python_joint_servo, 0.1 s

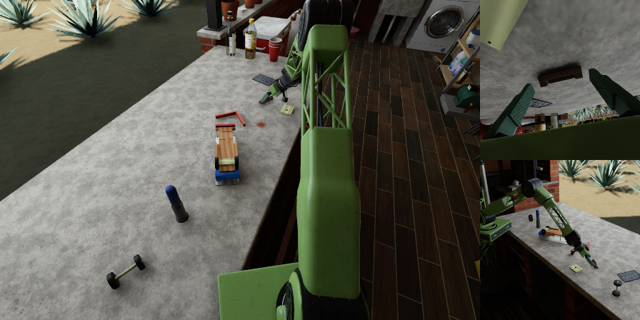R joints 13 56 81 57 26 92, 1106 -148 48, 51 26 -82, -46 89 0, 104. Torso joints 580. Base. Head -8 48. Camera 18 184 739, 66 -9 -74, -14 -99 0
arm.servo_j([0.226, 0.974, 1.411, 0.987, 0.455, 1.598])
arm.gripper.move(0.104)
torso.move(0.580)
base.move(0.000, 0.000, 0.000)
head.move(-0.138, 0.838)

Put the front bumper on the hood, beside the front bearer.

arm.servo_j([0.227, 0.976, 1.410, 0.990, 0.454, 1.594])
head.move(-0.136, 0.838)
